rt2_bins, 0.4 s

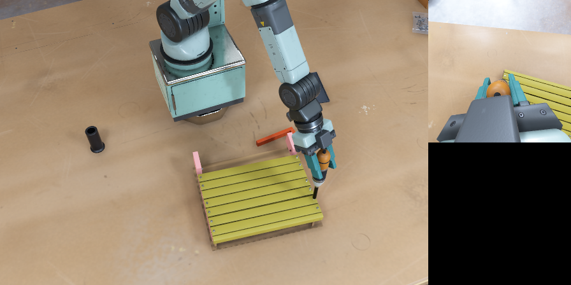R 531 165 224, 48 16 -86, 32 -95 0, 39. Camera 1105 -281 1219, -60 17 -78, 33 94 -5

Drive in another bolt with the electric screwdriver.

0 128 128 126 128 128 128 175
